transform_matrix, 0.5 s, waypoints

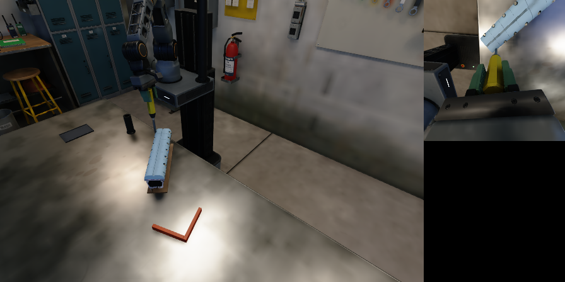R 372 266 1046, -5 19 -98, 97 26 1, 30. Base. Camera 835 1017 1476, -60 -51 -62, -66 75 2
matrix: -0.252 0.967 -0.046 0.372 0.947 0.256 0.195 0.266 0.200 0.006 -0.980 1.046; gripper: 0.030
base: 0.000 0.000 0.000

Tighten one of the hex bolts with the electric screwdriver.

matrix: -0.252 0.967 -0.044 0.372 0.947 0.256 0.197 0.266 0.201 0.008 -0.980 1.044; gripper: 0.015
